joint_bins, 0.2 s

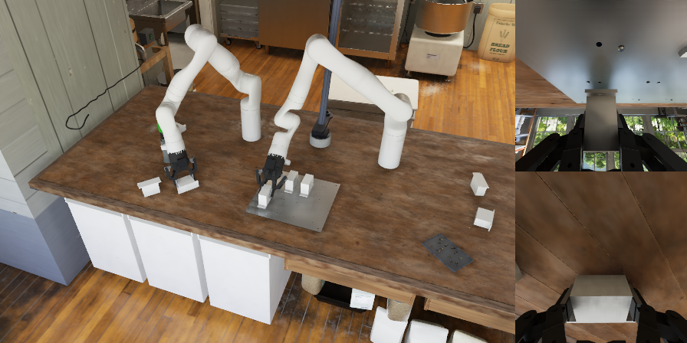R joints -11 43 22 109 -50 39 -59, 498 -463 27, 15 19 -97, -78 63 1, 65. L joints 76 54 13 105 91 38 27, 480 -95 56, 80 -1 -60, 2 100 0, 32. Camera 1689 368 1190, -72 -30 -62, -36 93 -3

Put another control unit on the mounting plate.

128 128 128 128 128 128 128 166 128 129 129 130 136 126 118 67
